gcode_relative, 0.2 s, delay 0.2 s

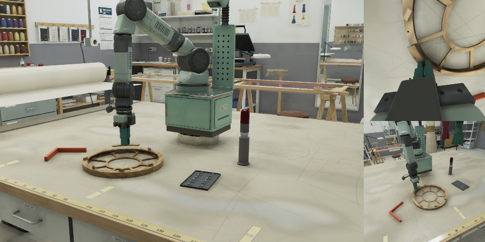R 330 -169 48, 0 0 -100, 99 13 0, 7. Camera 1460 827 465, -83 -52 -22, -53 85 0

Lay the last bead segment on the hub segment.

G91 G1 X0.0 Y0.1 Z0.0 A0.0 B0.0 C0.0 S0.0
